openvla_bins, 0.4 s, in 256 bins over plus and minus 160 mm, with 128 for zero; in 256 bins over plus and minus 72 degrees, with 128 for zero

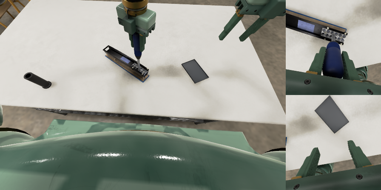R 307 -201 323, -1 36 93, 100 6 -2, 60. L -20 -197 378, 0 36 93, 83 52 -20, 32. Base. Camera 486, 0 -36 -93

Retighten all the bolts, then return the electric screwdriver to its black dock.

128 128 128 128 128 128 140 128 130 132 128 128 128 1 128 128 128
